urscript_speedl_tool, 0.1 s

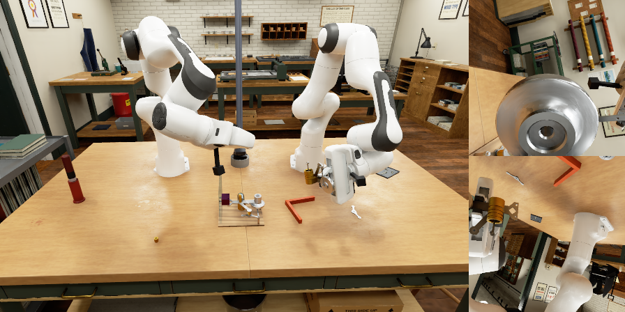R 18 335 770, 74 49 45, -64 30 71, 46. L 283 456 755, -90 11 -41, -20 -96 19, 18. Camera 674, -1 43 90, 100 1 0

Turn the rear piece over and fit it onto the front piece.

speedl(in_tool([0.000, 0.000, 0.000, 0.00, 0.00, 0.00]), a=5) # right
rq_move(107) # right
speedl(in_tool([-0.092, 0.111, 0.131, -0.66, 0.32, 0.15]), a=5) # left
rq_move(255) # left
